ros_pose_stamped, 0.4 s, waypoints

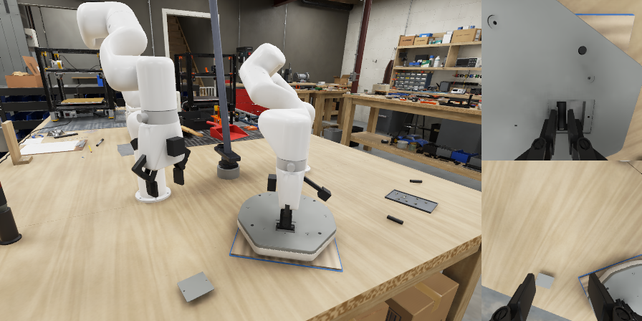R 391 -330 191, 0 0 -100, -50 87 0, 72. L 479 -33 68, 0 -1 -100, 80 -59 0, 16. Camera 978 -419 456, -84 41 -34, 43 90 2
right_pose: {position: {x: 0.3912, y: -0.3304, z: 0.1908}, orientation: {x: 0.258, y: -0.966, z: -0.001, w: 0.002}}
right_gripper: {position: 0.0717}
left_pose: {position: {x: 0.4786, y: -0.0325, z: 0.0678}, orientation: {x: 0.893, y: 0.450, z: -0.001, w: 0.003}}
left_gripper: {position: 0.0163}

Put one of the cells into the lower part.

left_pose: {position: {x: 0.4799, y: -0.0291, z: 0.0850}, orientation: {x: 0.893, y: 0.450, z: -0.002, w: 0.003}}
